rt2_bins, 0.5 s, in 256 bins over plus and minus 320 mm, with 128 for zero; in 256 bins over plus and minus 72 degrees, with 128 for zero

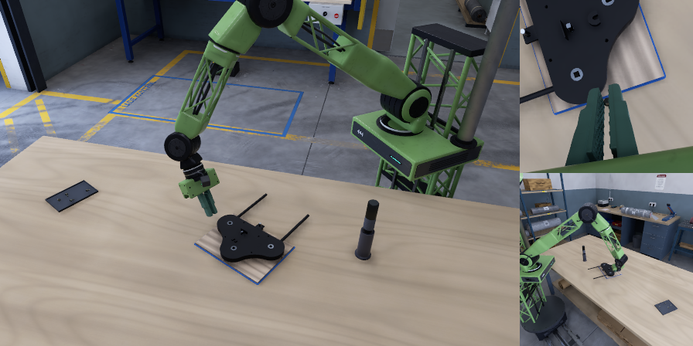R 844 92 62, -17 46 -87, 94 35 0, 8. Base. Camera 1120 1028 923, -34 -74 -59, -91 42 0

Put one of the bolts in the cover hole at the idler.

0 96 162 130 163 142 130 255 128 128 128
